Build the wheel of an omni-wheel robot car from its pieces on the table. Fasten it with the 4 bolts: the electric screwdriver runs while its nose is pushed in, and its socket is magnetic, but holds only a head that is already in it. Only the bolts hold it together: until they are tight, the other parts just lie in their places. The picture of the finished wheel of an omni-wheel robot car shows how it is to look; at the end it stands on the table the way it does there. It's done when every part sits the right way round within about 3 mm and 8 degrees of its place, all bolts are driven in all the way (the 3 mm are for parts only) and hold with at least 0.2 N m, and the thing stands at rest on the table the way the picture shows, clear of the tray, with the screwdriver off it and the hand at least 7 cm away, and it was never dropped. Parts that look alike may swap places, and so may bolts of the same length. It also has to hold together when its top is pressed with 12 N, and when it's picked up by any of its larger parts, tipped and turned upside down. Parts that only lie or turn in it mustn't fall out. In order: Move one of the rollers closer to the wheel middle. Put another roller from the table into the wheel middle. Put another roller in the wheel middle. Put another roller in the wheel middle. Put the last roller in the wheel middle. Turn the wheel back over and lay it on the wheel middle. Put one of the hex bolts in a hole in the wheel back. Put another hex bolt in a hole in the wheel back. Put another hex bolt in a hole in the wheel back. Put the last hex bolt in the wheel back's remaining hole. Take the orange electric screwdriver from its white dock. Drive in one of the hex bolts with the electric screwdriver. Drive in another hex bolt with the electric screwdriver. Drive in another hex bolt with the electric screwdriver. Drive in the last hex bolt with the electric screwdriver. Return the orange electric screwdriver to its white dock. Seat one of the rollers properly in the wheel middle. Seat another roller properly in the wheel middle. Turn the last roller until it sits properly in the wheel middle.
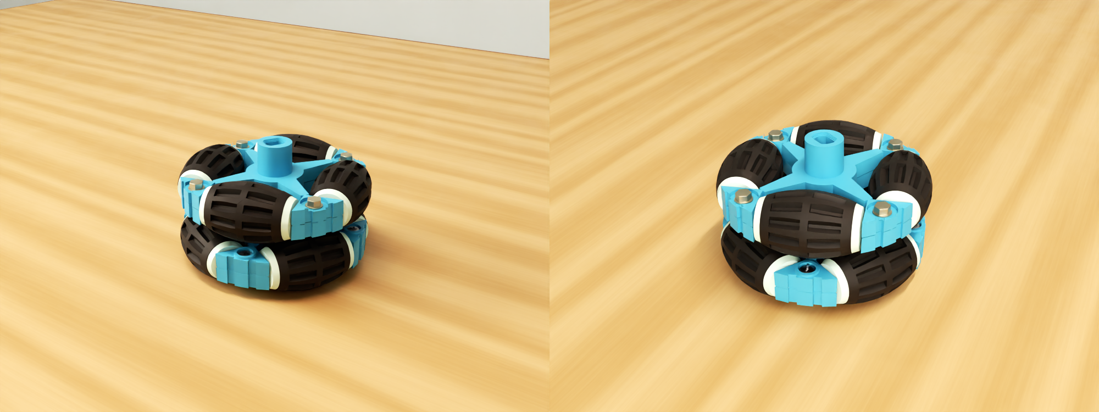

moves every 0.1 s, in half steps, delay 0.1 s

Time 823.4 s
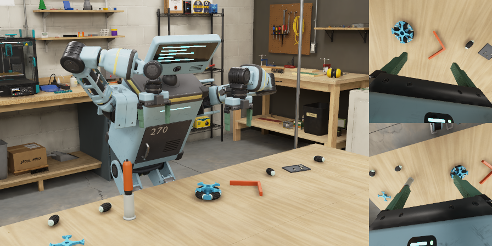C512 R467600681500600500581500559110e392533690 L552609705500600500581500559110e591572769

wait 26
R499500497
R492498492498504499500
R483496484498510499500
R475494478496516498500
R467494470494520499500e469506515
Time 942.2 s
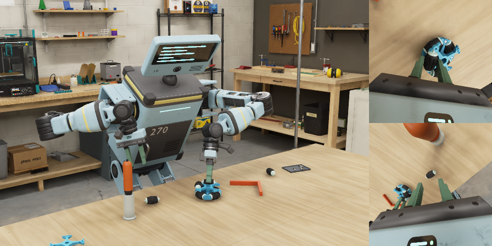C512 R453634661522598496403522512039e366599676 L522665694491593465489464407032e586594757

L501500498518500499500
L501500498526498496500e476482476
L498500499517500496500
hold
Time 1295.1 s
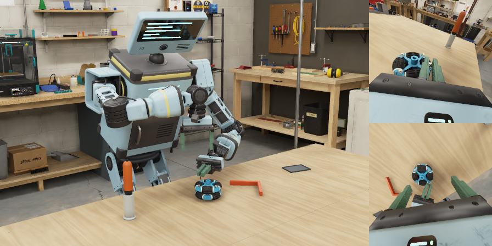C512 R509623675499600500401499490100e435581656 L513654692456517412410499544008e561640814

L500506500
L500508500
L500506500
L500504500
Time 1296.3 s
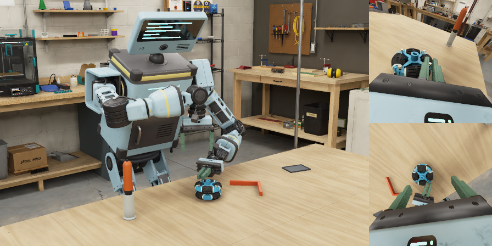C512 R509623675499600500401499490100e435581656 L513658692456517412410499544008e562639813

L500500500
L500500500
hold
hold
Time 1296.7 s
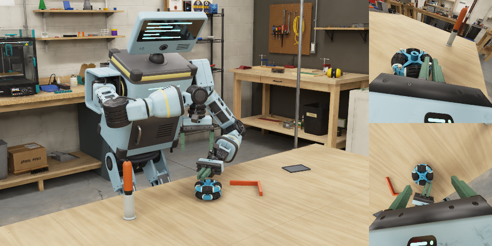C512 R509623675499600500401499490100e435581656 L513658692456517412410499544008e562639812

L500500500500500500515
L500500500500500500506
hold
hold
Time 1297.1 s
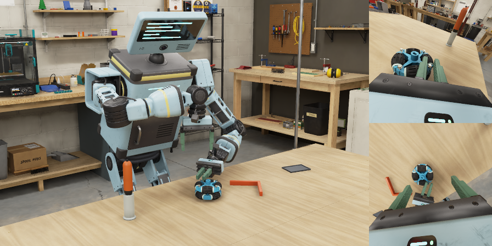C512 R509623675499600500401499490100e435581656 L513658692456517412410499544014e562639812

hold
hold
hold
hold
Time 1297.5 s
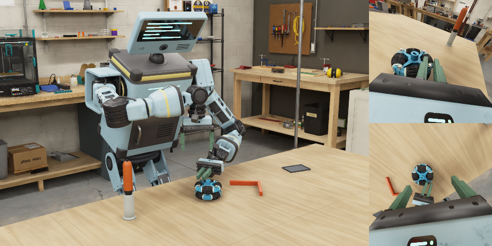C512 R509623675499600500401499490100e435581656 L513658692456517412410499544014e562639812

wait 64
R496492498500496500503 L500492500
R487476494500490500500 L500474500
R473464486500482500493e475472491 L507458505
R458460475500472500500e455458487 L518448514
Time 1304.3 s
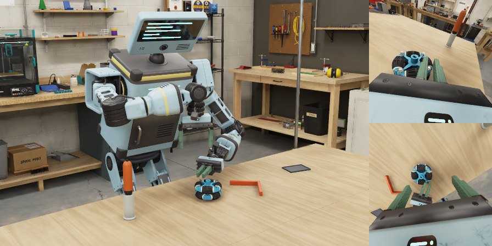C512 R507620674499600500401499484103e434580655 L513654692456517412410499544014e561640813

R445464465500462500488 L536450527
R431474459500452500500 L554462541
R429484458500450500494 L561474544
R443494466500460500500 L549486537
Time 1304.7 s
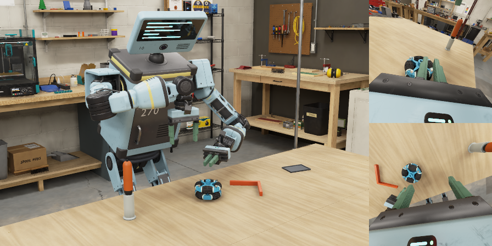C512 R494613666500600500411500454082e421574652 L522645699456517412410499544014e567633820

R457500474500466500500 L539494526
R460500476499468502500 L536498522e565410491
R455500474499466502495 L544500528e563400491
R439500464500454500500e437496503 L559498539
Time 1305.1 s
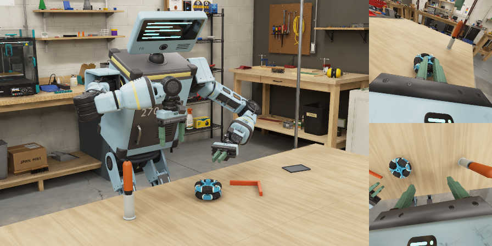C512 R483613660499600499427499432076e409574651 L532643706457517412410499544014e582615823

R423500455502442501494 L568496549
R416500452500438500500 L572496556
R414502451500438500494 L574500556
R414500451500440500500 L575500553
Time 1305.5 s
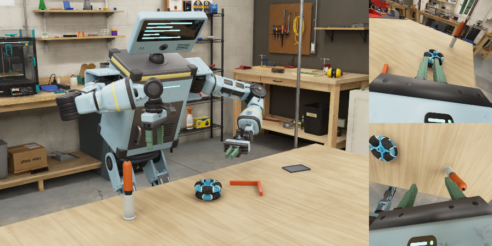C512 R466613650500600500462500408065e394574653 L547643717457517411410499544014e590595827

R418500453499444502496 L574498550
R426502459499454502500 L566498544
R438506466500466500500 L554500537
R453510473500476500500 L544500530
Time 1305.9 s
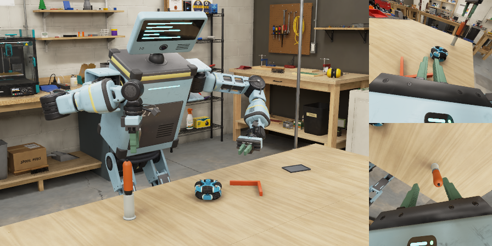C512 R449613640499600500499500400060e378574657 L562642728457517411410499544014e589585835

R469512480500484500500 L532498523
R485508489500492500500 L518498510
R496502498500498500503
R500500500
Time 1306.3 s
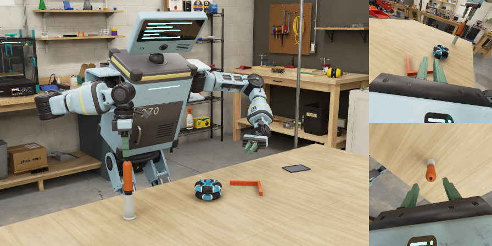C512 R443615636500600500510500400060e372575660 L568642732457517411410499544014e588583839

R500500500499500502495
hold
R500500500500500500500
hold
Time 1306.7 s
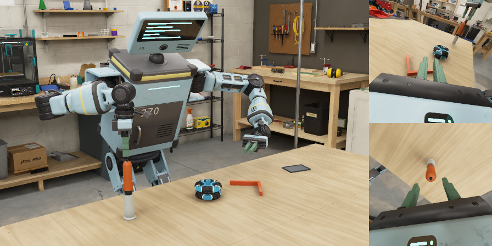C512 R443615636499600500510500401058e372575660 L568642731457517411410499544014e588583839

R500500500
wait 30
R500500500500500500496
R503510499
R505524498500500500495
R505538498
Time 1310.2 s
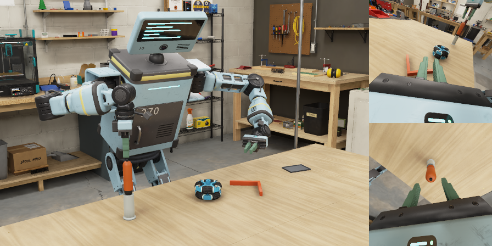C512 R443617636499600500510500400052e372575660 L568642731457517411410499544014e588583839

R503546499e497506503
R500554500
R500560500
R500558500
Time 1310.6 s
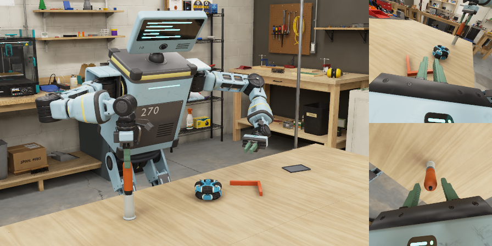C512 R444628636499600500510500400052e372577660 L568642731457517412410499544014e589583839

R500546500
R500536500
R499530502
R500518500
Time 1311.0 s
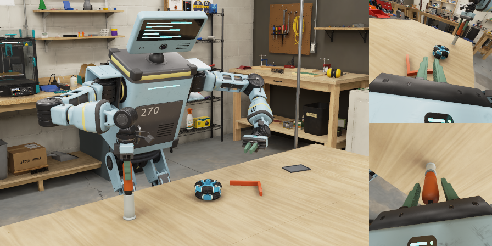C512 R444637636499600500510500400052e372581661 L568642731457517412410499544014e589583839

hold
R500500500
R500500500500500500491
hold
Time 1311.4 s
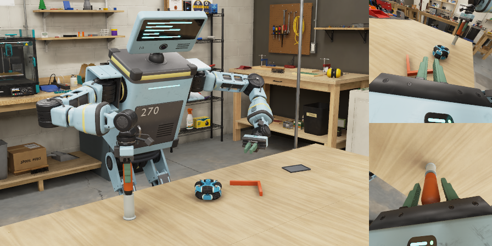C512 R444639636499600500510500400052e372581661 L568642731457517411410499544014e589583839

hold
hold
R500500500500500500460
R500500500500500500460
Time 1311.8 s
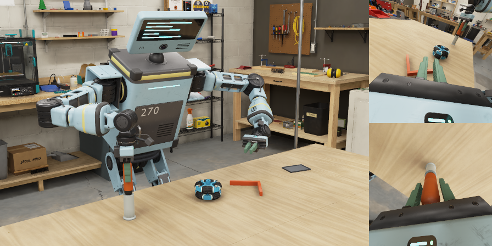C512 R444639636499600500510500400037e372581661 L568642731457517411410499544014e589583839

R499500502500500500466
hold
hold
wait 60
L497500501500500500503
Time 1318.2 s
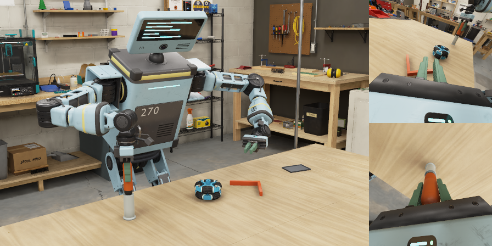C512 R444639636499600499510499400034e372581661 L568642731457517411410499544014e589583839

R500484500 L486500498
R500466500 L468500493503498499495
R500440500 L449500491503494499500
R502430501 L437502490503492499500
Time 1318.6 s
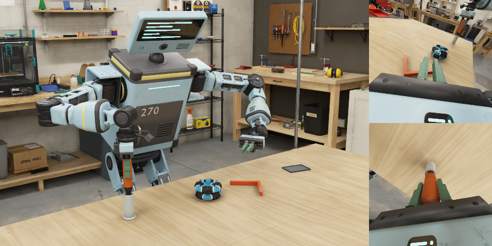C512 R444634636499600500510500400034e372581661 L563642730458518411410499543012e588583839

R502426501 L436502487503492499500
R502430501 L437502483503492499500
R503434499 L439502484503492499497
R511452505500498500500 L448502484504494500500
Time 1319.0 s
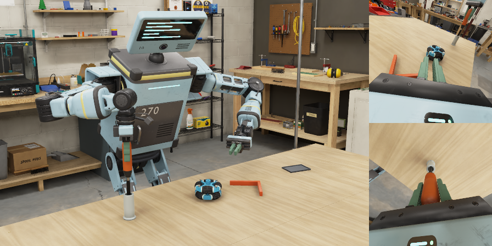C512 R444619636499600500510500400034e372577660 L549642727464520409407499537008e588588838

R522470514500494500500e517486490 L460502482503494499500
R530478517500494500500 L467502481503494499500
R530478517500494500500 L469500480503494499500e494536489
R531480518500492500500 L467498475501494498500
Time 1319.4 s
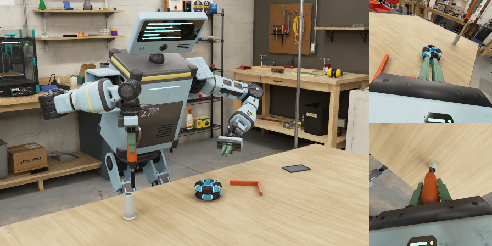C512 R449612639499600500514500401034e376574658 L540643723467523408406498533008e587596836

R543488527500490500500 L462502462503492499503
R556492536500488500500 L464502447505490498503
R567496541500486500500 L465506436506490496496e512516403
R577498545501482498500 L466506424506488496500
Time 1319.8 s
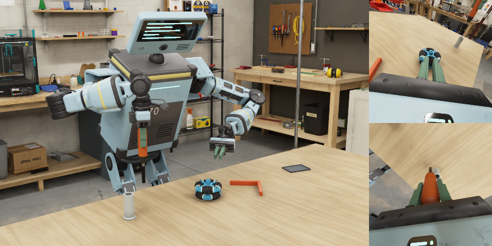C512 R459610646499600500522500402034e384573655 L532643713473525407404498527005e588602825

R581498549499480497500 L470508415507486499495
R584498552498478499500 L472510414507488499500
R583498554500478500500e582482492 L476514422505488498500
R581498553500478500500e578468497 L478520431503490499500
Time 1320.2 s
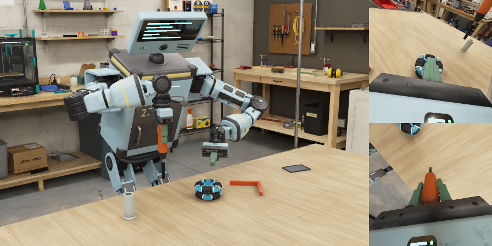C512 R477610657500600499537499407034e401573651 L525645694482530406402499518000e587606800

R582496551500478500500 L478524446503494499500
R582500551500480500500 L482528466503496499500
R582502551499480497500 L489520480500496500500
R580510551501482498500 L496512494
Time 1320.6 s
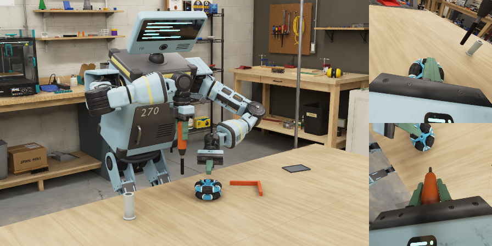C512 R496610668500600499551499414034e420569652 L521650684487532406401499514000e582611786

R568522543500486500500
R550538531498488499500
R530548517500490500500
R510544507
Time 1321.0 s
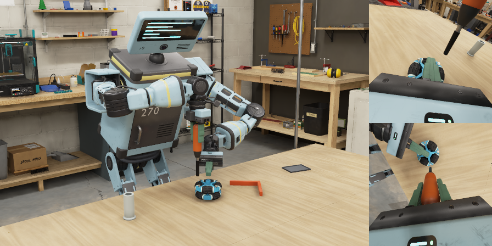C512 R509617677500600498561499420034e436572655 L521651683488531406401499513000e581613786

R502532501e498510499
R500512500
hold
hold
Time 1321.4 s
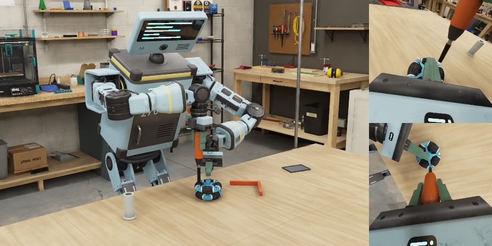C512 R510623677500600499561499421034e437575656 L521651683488531406401499513000e581613786

hold
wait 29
L500504500
L501510498
L498512499
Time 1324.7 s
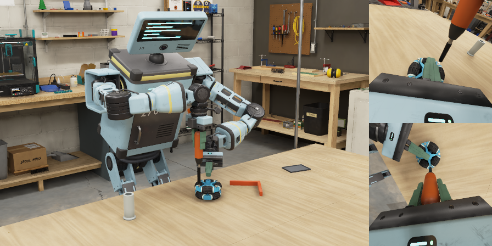C512 R510622677500600499561499421034e437575656 L521652683488531406401499513000e581613786

L500512500
L500514500
L500512500
L500510500
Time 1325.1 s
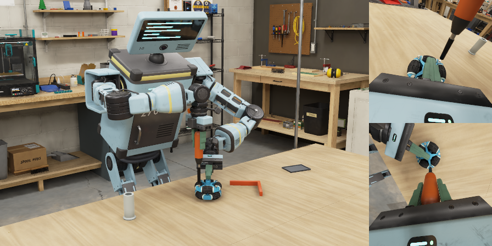C512 R510622677500600499561499421034e437575656 L520655683488531406401499513000e580615786

L500512500
L500514500
L500516500
hold
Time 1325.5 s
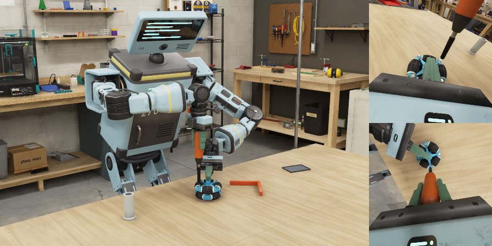C512 R510622677500600499561499421034e437574656 L521655683488530405401500513000e579616786

hold
hold
L500514500
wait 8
Le483538530
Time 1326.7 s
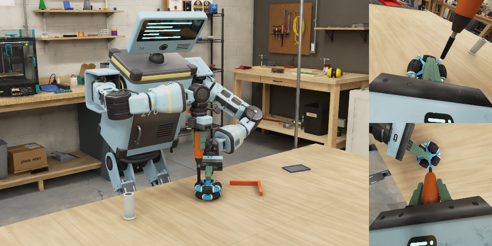C512 R510622677500600499561499421034e437575656 L521655683488529405401500513000e579616787

hold
hold
hold
hold
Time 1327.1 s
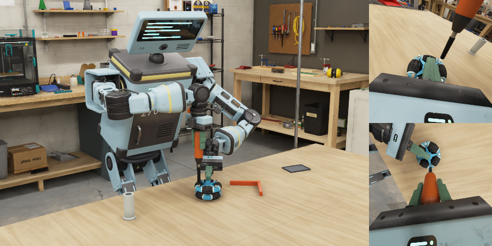C512 R510622677500600499561499421034e437575656 L521655683487530405401500513000e577621791

L500516500
hold
hold
hold
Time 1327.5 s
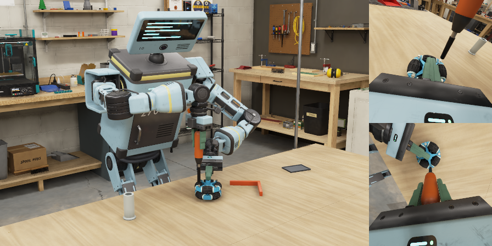C512 R510622677500600499561499421034e437575656 L521655683487529405401500513000e577621791

hold
hold
hold
hold
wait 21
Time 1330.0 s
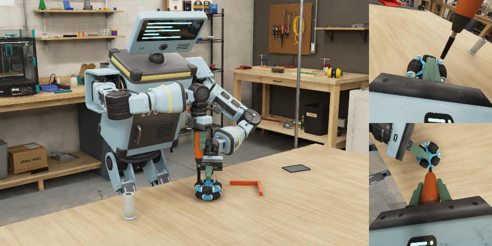C512 R510622677500600499561499421034e437575656 L521655683487529405401500513000e577621791

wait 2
R501500498
R502506496
R502512496
R501514498
R501512498
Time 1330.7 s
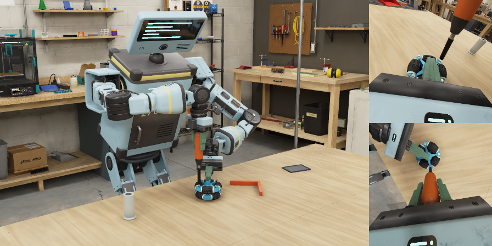C512 R510624677500600499561499421034e437575656 L521655683487529405401500513000e577621791

R501512498
R501514498
R501516498
hold
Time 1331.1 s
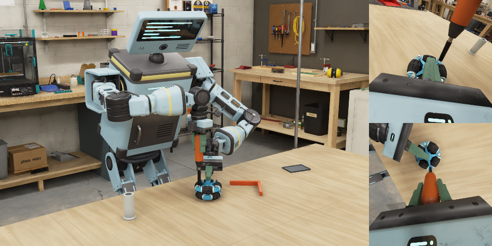C512 R510626677500600499561499421034e437576656 L520655683488529405401500513000e577621791

R501512498
hold
R498514499501500498500
hold
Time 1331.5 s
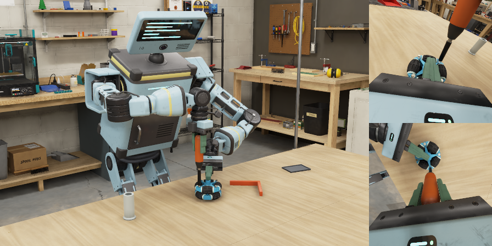C512 R510626677500600499561499421034e437577656 L520655683488529405401500513000e577621791

R501514498
hold
R501514498
R501514498
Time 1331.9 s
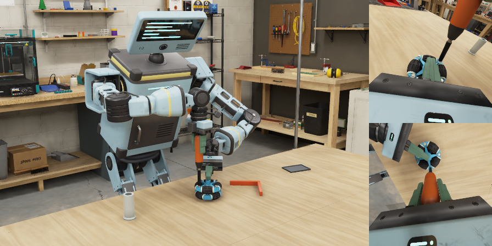C512 R510627677500600499561499421034e437577656 L520655683488529405401500513000e577621791

hold
R501512498
R501514498
hold
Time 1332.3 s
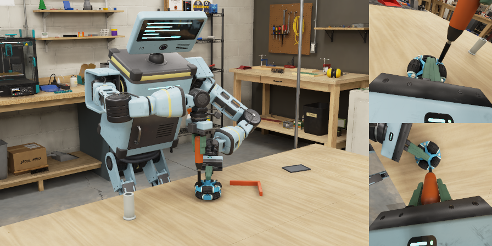C512 R510627677500600499561499421034e437577656 L520655683488529405401500513000e577621791

R501514498
hold
R501514498
R501516498
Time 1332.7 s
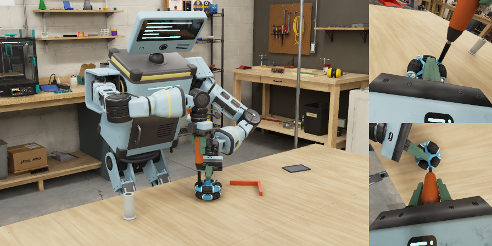C512 R510627677500600499561499421034e437577656 L520655683488529405401500513000e577621791

hold
hold
hold
hold
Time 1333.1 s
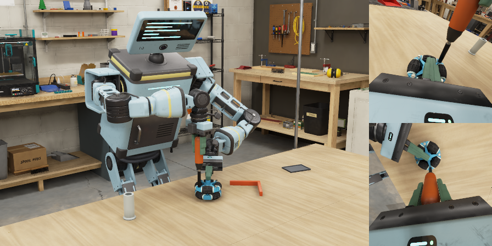C512 R510628677500600499561499421034e437578656 L520655683488529405401500513000e577621791

hold
R501514498
R501516498
hold
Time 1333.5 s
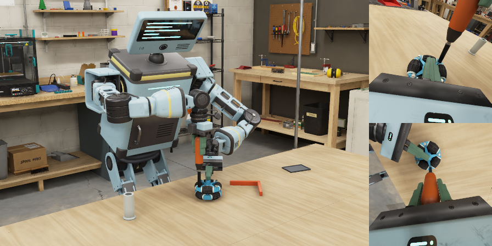C512 R510628677500600499562499421034e437578656 L520655683488529405401500513000e577621791

hold
hold
hold
hold
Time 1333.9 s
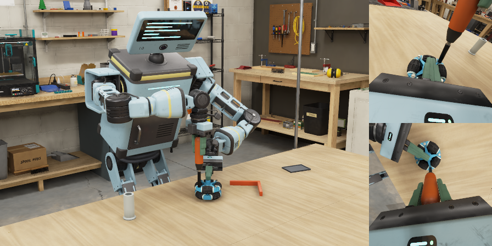C512 R510628677500600499561499421034e437578656 L520655683488529405401500513000e577621791

R501516498
hold
hold
hold
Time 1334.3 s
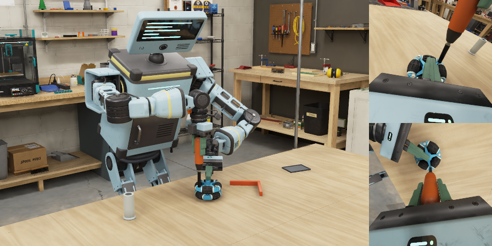C512 R510628677500600499562499421034e437578656 L520655683488529405401500513000e577621791

hold
hold
hold
hold
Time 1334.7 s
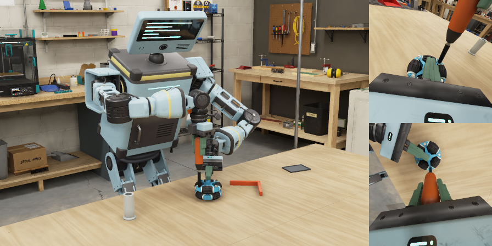C512 R510628677500600499562499421034e437578656 L520655683488529405401500513000e577621791

R501516498
hold
hold
hold
hold
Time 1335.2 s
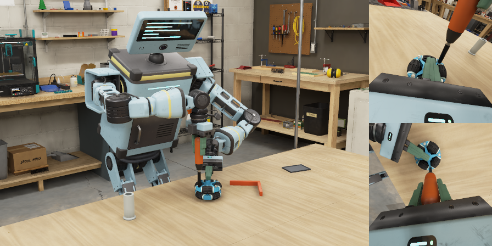C512 R510628677500600499562499421034e437578656 L520655683488529405401500513000e577621791

hold
hold
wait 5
Re501562507
hold
